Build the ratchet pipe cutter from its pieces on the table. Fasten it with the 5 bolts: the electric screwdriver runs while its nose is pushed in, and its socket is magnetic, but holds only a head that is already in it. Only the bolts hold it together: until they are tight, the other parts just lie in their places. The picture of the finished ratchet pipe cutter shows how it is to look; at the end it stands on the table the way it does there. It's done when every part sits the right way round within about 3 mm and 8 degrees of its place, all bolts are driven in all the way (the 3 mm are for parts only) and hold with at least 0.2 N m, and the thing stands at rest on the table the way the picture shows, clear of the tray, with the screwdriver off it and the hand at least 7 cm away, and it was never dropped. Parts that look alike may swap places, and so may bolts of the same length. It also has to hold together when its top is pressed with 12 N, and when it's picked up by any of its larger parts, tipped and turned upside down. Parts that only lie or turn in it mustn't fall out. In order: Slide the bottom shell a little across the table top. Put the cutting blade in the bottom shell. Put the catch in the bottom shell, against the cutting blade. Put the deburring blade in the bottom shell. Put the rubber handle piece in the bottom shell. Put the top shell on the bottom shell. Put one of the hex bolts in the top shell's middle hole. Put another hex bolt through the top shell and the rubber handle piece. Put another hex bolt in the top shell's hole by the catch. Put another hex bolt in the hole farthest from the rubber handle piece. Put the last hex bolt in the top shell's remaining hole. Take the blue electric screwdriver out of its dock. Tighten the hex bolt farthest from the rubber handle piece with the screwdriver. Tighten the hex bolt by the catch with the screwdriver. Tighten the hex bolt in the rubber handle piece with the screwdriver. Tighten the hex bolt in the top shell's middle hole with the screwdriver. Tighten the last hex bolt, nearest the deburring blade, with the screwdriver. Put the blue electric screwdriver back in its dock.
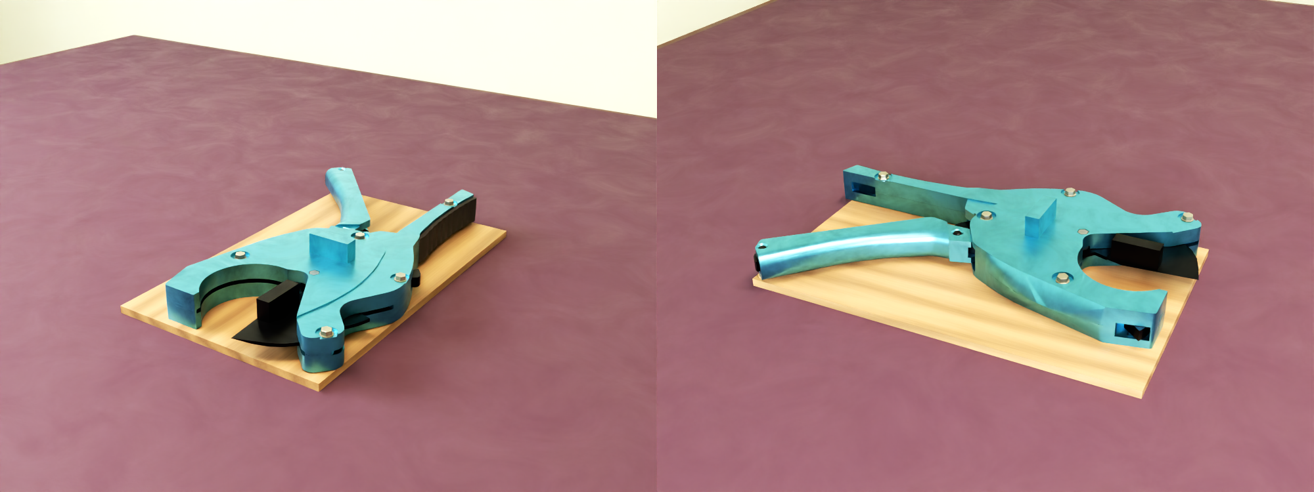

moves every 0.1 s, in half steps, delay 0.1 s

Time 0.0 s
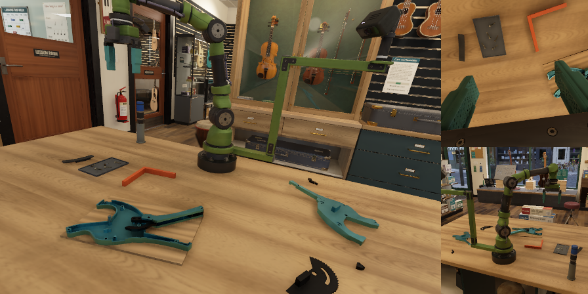C518 R422506445500600500593500463094e493465473

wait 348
R500502498
R504508490500504500500
R509516481500508500500
R518528466500514500500
R526540452500518500500
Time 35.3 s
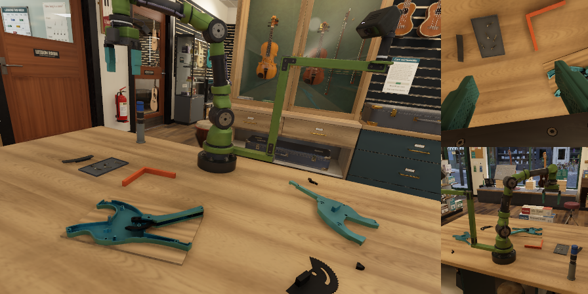C518 R423508443500600500591500459094e494465473

R532552441500522500500
R535560435500526500500
R536564431500528500500
R536564431500530500500
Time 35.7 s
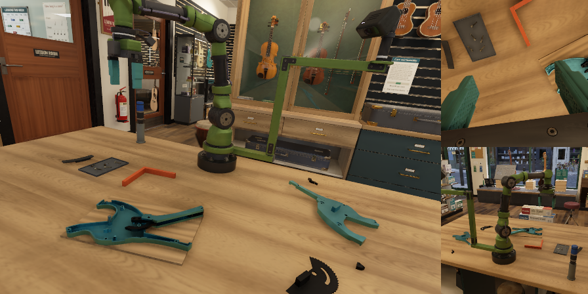C518 R430520430499600500583501444094e495465471

R536564429498530500500
R536562429498528500500
R538562431500528500500
R538562431500528500500
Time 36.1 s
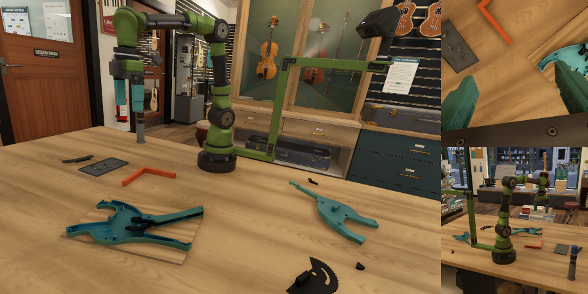C518 R438533414499600500569500428094e493466467

R538562431498528500500
R536562431498528500500
R538562429500530500500
R538562429500530502500
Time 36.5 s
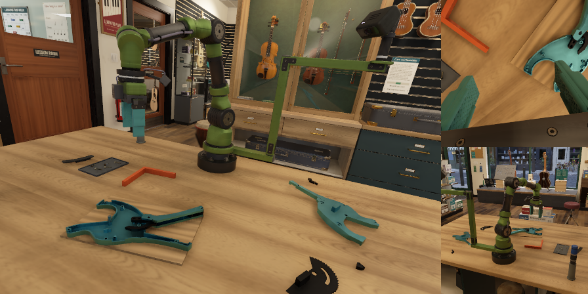C518 R445545401500600500555500417094e490467461

R536562431498528502500
R536562431498528500500
R536562431500528500500
R536562431500528500500
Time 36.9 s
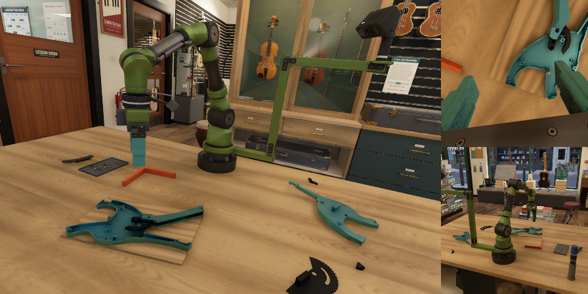C518 R454560385499600500534500406094e485473447

R536562433498528500500
R535560435498528500500
R531554438498526500500
R525546447498522500500
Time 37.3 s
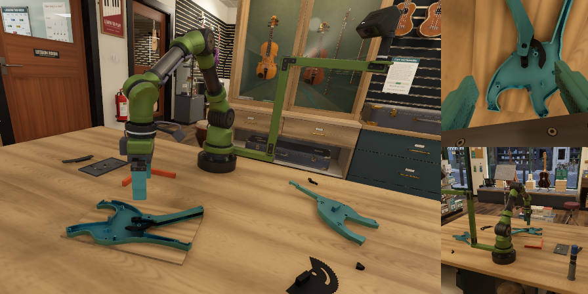C518 R462573370500600500514500401094e484481434

R518532463500514500500
R512518478500508502500
R504508490
R501502496
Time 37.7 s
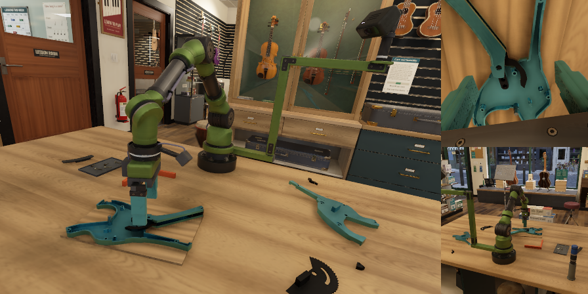C518 R465579364499600500505500400094e484485429

hold
hold
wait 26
R500506500
R500516500500502500500
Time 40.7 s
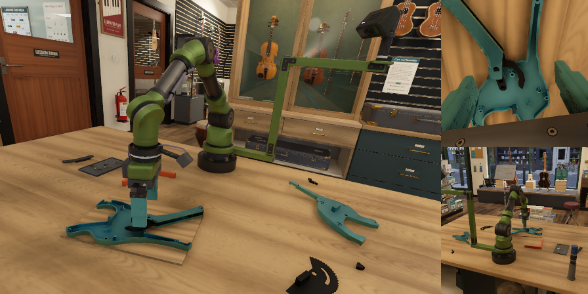C518 R465579363499600500505500400094e484485429

R500528500
R500538500
R500540500
R502540500
